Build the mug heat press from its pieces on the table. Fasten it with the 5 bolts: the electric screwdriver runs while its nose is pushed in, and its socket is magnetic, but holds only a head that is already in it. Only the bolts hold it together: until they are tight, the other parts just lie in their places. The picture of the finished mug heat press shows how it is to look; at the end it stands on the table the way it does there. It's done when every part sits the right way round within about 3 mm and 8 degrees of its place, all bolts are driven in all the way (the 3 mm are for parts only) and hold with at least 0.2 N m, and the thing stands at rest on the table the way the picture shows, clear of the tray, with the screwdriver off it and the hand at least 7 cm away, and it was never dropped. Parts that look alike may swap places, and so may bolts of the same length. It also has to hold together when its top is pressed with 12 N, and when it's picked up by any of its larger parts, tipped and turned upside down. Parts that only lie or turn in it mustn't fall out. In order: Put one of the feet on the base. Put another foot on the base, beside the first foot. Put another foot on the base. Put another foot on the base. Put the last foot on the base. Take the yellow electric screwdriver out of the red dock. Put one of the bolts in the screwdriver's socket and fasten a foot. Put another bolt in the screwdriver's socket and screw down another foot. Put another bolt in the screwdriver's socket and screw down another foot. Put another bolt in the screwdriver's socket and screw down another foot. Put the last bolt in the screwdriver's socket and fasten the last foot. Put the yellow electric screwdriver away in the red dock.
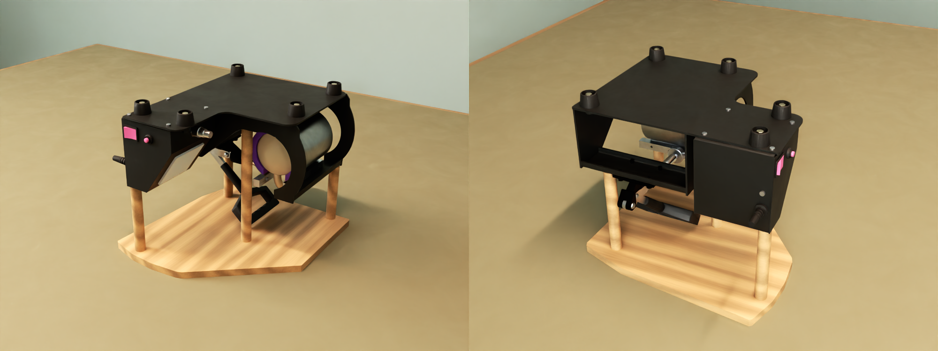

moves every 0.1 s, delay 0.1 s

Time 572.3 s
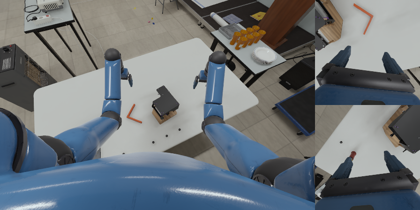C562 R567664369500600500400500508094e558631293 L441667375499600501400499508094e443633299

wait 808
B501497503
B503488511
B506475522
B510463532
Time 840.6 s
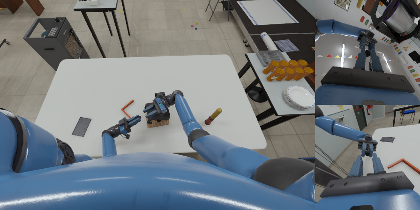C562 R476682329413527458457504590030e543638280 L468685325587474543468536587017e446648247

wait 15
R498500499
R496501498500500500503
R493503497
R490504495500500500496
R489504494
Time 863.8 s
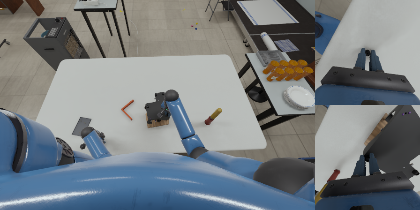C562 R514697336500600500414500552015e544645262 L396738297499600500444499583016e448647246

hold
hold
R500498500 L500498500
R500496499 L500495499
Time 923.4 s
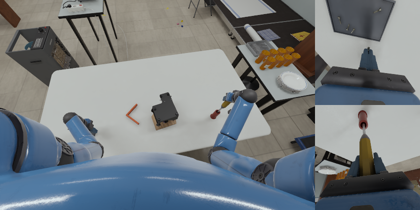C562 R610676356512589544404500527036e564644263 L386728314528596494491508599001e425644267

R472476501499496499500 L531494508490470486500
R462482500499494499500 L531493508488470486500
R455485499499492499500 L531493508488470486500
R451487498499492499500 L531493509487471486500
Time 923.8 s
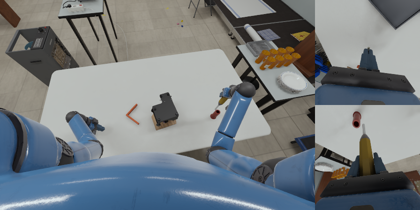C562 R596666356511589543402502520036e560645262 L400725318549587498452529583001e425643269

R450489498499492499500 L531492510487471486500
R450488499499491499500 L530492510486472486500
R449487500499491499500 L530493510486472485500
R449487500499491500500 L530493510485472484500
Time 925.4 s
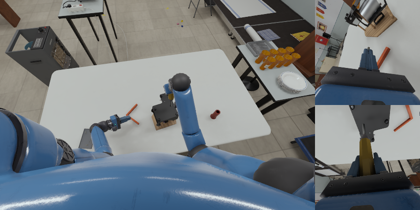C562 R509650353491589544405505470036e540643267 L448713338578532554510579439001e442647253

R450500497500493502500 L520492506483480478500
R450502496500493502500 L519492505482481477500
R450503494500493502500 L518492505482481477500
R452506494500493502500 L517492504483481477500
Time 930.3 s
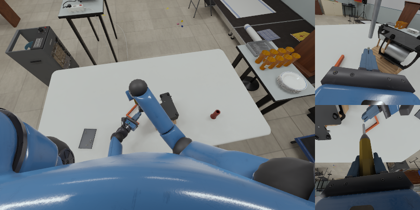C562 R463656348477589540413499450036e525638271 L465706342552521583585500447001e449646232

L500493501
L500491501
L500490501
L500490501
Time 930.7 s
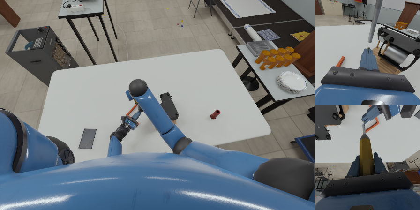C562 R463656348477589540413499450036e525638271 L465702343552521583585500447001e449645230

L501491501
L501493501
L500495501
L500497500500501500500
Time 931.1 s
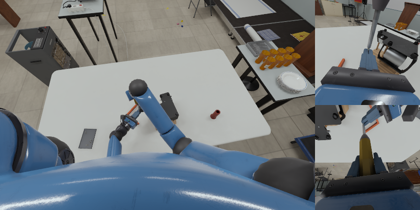C562 R463656348477589540413499450036e525638271 L465699344552521583585500447001e449645229

L500498500500502500500
L499498500501504500500
L499498500501505500500
L500498500500504500500
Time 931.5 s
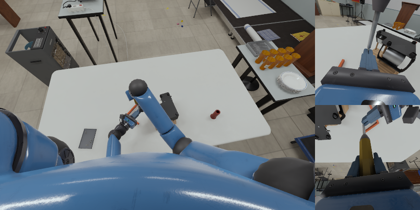C562 R462656348476589540413499450036e525638271 L465699344556521580582501442001e450646231

L501498500500504500500
L501498500500504500500
L500498499501503499500
hold
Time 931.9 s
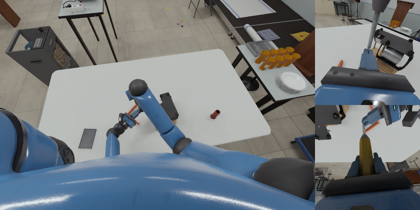C562 R463656348477589540413500450036e525638271 L465699343561521577578500438001e450646233

hold
L501499500500501500500
hold
hold
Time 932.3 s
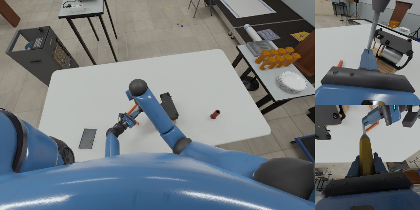C562 R463656348477589540413500450036e525638271 L465699344561521576578500437001e450646233

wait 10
L500498500501502500500
L500499500501505500500
L499499500500508499500
L500499500500510500500
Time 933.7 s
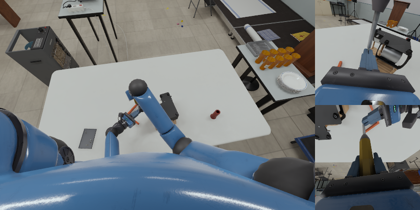C562 R463656348477589540413500450036e525638271 L465699344565520573574501433001e449647237

L500499500500510500500
L500499500500509500500
L500499499500508500500
L500499499500506500500
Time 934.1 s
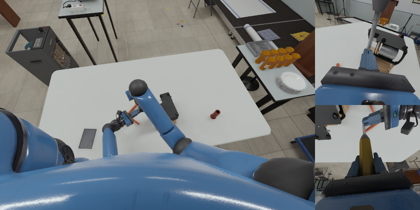C562 R463656348477588540413500450036e525638271 L465699344575521563564501423001e447647243

L500499500500504499500
L500499500500503500500
hold
hold
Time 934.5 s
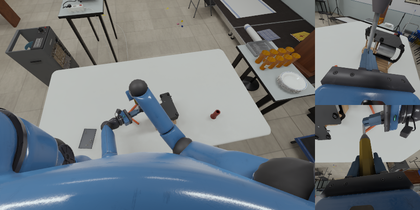C562 R463656348477589540413499450036e525638271 L465699344579521558559500419001e446647246

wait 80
L500499500500500500515
L500500500500500500512
hold
hold
hold
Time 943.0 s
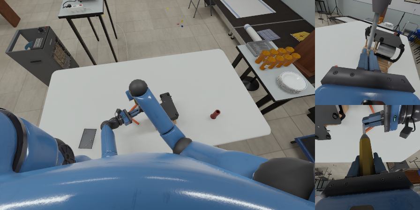C562 R463656348477589540413499450036e525638271 L465699344579521558559500419016e446647246

R501497500 L499501498
R502495501 L496502496
R506492504500501500500 L490504494498499500500
R511489508500503500500 L482506493494498501500
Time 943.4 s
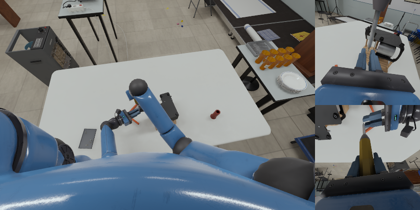C562 R463655349477589540413499450036e525638272 L464699343579521558559500419013e446647246

R518487514500505500500 L473509491490495501500
R525486519500507500500 L464512490486493502500
R531487523500508500500 L458515490482491503500
R534488527500509500500 L454516490479490503500
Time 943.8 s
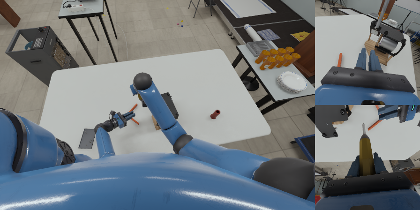C562 R472650356480589542409499458036e527637276 L450704339573533560566488426013e447647246

R537491529500510500500 L453516490478489504500
R538494529500510499500 L453516490477488504503
R537497527500510499500 L453515490476487505500
R535500524501509500500 L452514489476486505500
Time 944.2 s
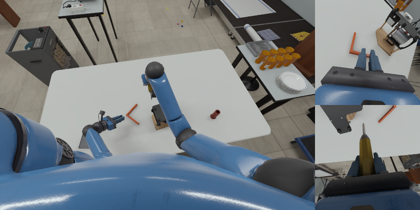C562 R488647369487589544404500472036e530634283 L429711334561555557578469446013e445648249

R529503518501507500500 L453513488476486505500
R522504513500505500500 L453512488476486506496
R514503509500503500500 L452512488477485507500
R507503504 L451512486477485507500
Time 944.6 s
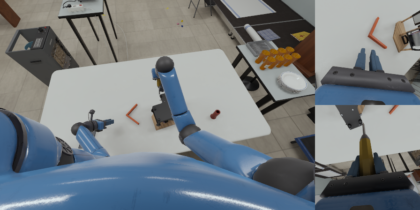C562 R499649377491589545402499481036e533634285 L409717328545577545589461477016e439647254

R502502501500501499500 L452512485476484507500
R500500499 L451511484476483508500
L449510483476483509500
L448509482476482510500
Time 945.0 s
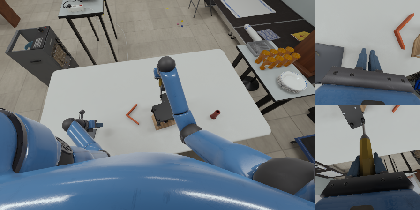C562 R501651378492589545402500482036e534634285 L388722321528593523594469513013e430646261

L450508483478482511500
L454508484480484511500
L462508487483487510500
L472508490487490508500
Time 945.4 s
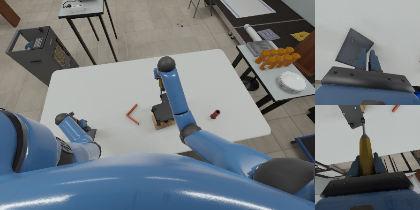C562 R501650378492589545402500482036e534634285 L367726313512599498590491543013e419641269

L483507493492494505500
L492506497
R501498499 L498504499499499501500
hold
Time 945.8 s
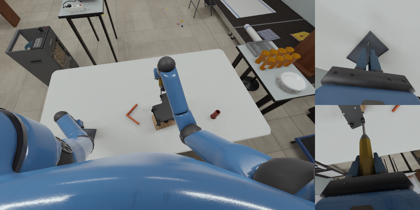C562 R501651378492589545402500482036e534634285 L361729311507599489586500551013e415639273

hold
hold
hold
hold
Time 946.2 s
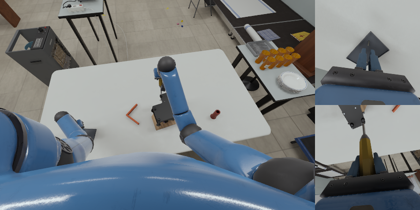C562 R501650378492589545402500482036e534634285 L361729311506599488586501551013e415639273

hold
hold
hold
hold
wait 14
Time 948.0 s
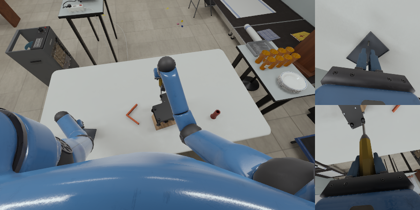C562 R501650378492589545402500482036e534634285 L361729311506599488586501551013e415639273

hold
hold
hold
hold
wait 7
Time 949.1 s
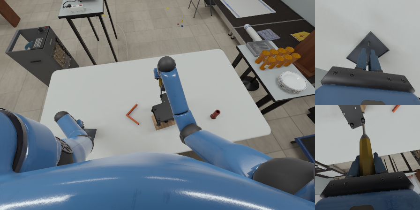C562 R501650378492589545402500482036e534634285 L361729311506599488586501551013e415639273

hold
hold
hold
hold
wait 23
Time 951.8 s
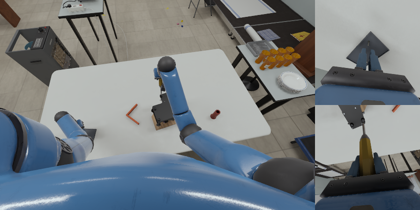C562 R501650378492589545402500482036e534634285 L361729311506599488586501551013e415639273

hold
R500500499
R501502499
R501504498
R501505497 L500500500500500500503
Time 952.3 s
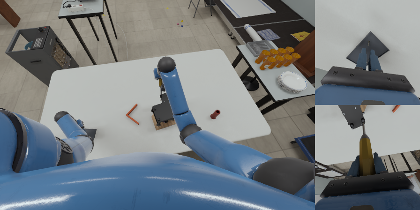C562 R501651378492589545402500482036e534635284 L361729311506599488586501551013e415639273

R501504498 L500502500
R500503499 L500505500500500500497
R500503499 L500509500500499500500
R500502499 L500512500
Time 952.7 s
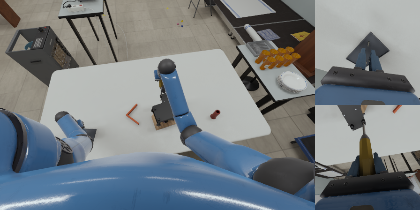C562 R501654377492589545402500482036e534635283 L360731311506599488586501551016e413638274

R500502500 L501513499500499500500
R500502501 L500511499
R500502500 L500509499500499500500
R499501500 L500507500
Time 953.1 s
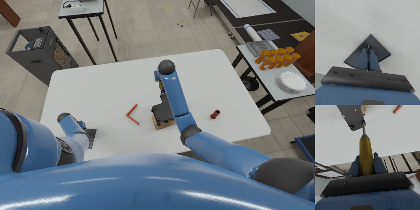C562 R501656378492589545402500482036e535635283 L361737311507599488585501552009e410636277

R499501500 L500505500
R500501500 L501503500
R500500499 L500502500
hold
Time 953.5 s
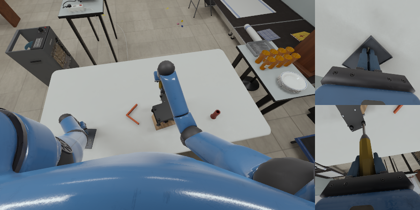C562 R501656378492589545402500482036e535635283 L361739311507599488585501553009e409635278

hold
L500500499500500500491
R500499500
hold
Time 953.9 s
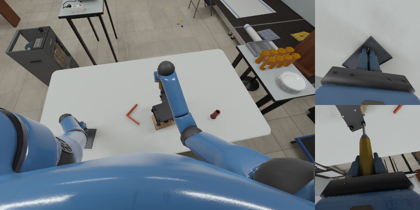C562 R501657378492589545402500482036e534635283 L361739311507599488585501553009e408635278

hold
hold
hold
hold
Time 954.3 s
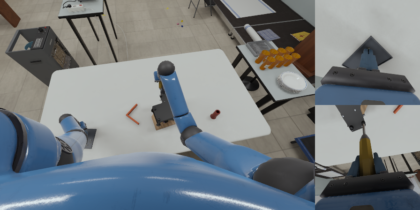C562 R501657378492589545402500482036e534635283 L361739311507599488585501553002e408635278

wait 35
R500501499
R500503499
R500504499
R500504500
